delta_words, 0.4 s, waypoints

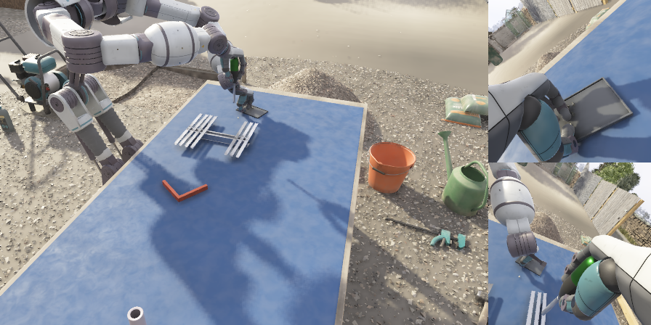R -31 638 1486, 10 99 13, 60 -17 78, 21, tips 22 35 153, 34 77 155, 9 77 154. L 22 966 1797, 2 100 3, -56 4 -82, 0, tips 24 -44 133, 27 -73 136, 8 -54 93. Base. Camera 968, 1 59 81, 100 -2 0

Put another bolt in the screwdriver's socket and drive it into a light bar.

R up 1 tipaway 0 close 15t504528491i497480493m500491496 Lt500500500i499500500m500500500 B500500500
